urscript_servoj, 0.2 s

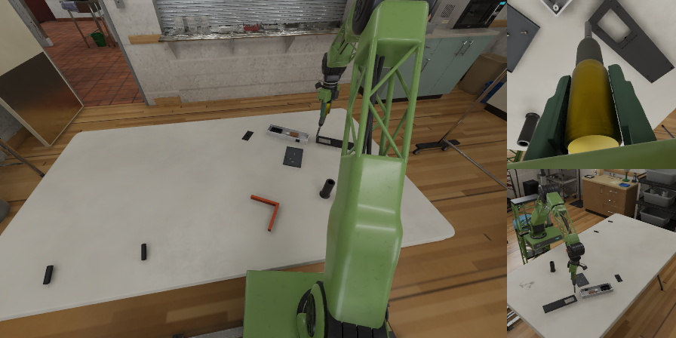R joints 8 42 87 -8 57 -46, 909 -145 197, -10 -9 -99, 68 -74 0, 35. Torso joints 587. Base. Head 2 48. Camera 19 197 747, 67 2 -74, 3 -100 0
servoj([0.1386, 0.7303, 1.5203, -0.1321, 0.9869, -0.8098])
rq_move(170)
set_torso([0.587])
set_base([0.000, 0.000, 0.0000])
set_head([0.0336, 0.8360])

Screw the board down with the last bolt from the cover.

servoj([0.1204, 0.7298, 1.4708, -0.1132, 1.0397, -0.6934])
rq_move(255)
set_base([0.000, 0.000, 0.0001])
